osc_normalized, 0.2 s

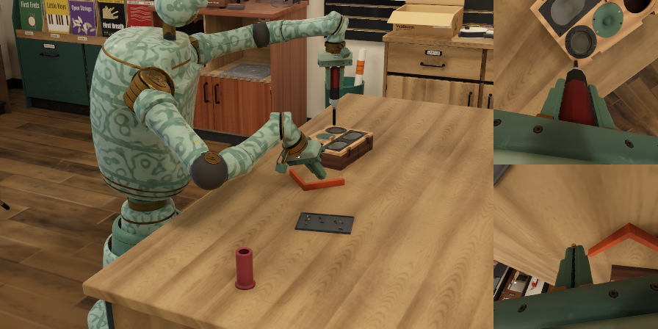R 561 -141 80, 51 32 -80, -81 49 -33, 2. L 598 342 206, 0 1 -100, -98 -18 -1, 31. Base. Camera 593 -1972 855, -12 92 -38, 99 12 -3

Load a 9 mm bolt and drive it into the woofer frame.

[-0.019, 0.122, 0.017, -0.197, -0.268, 0.374, 0.99, 0.000, 0.002, -0.002, 0.000, 0.000, 0.000, 0.67, 0.000, 0.000, 0.000]
